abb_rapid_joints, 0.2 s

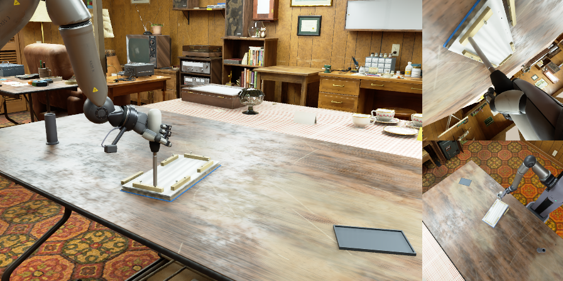R joints 151 34 -31 128 -16 54 -109, 438 -452 161, 46 -86 -21, 77 50 -39, 0, tips 31 55 85, 16 30 59, 5 28 61, -8 28 59. Torso joints 729. Base. Camera -295 -1114 438, 77 58 -27, 60 -80 1
MoveAbsJ [151.5,34.2,-31.3,127.6,-16.3,53.7,-108.9], vmax, fine, tool0;
g_MoveTo 0.0;
Set_thumb [30.7,54.8,85.4];
Set_index [16.4,29.7,59.4];
Set_middle [4.6,28.0,61.3];
Set_ring [-7.8,27.8,59.5];
Set_torso [728.9];
Set_base [0.0,0.0,0.0];

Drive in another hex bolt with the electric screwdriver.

MoveAbsJ [150.8,34.5,-31.1,127.4,-16.2,54.7,-109.2], vmax, fine, tool0;
Set_thumb [28.9,59.6,81.8];
Set_index [16.5,36.9,44.6];
Set_middle [5.2,36.0,42.3];
Set_ring [-7.2,34.7,37.5];
Set_base [-0.1,0.2,0.0];
